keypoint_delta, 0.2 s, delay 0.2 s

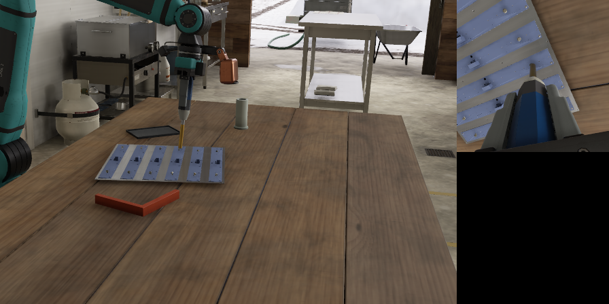R -108 359 1676, -8 99 -14, 22 16 96, 31. Base. Camera 502, 1 29 96, 100 -3 0

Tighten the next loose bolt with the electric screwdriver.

R498500497505505529492496469 B500500500
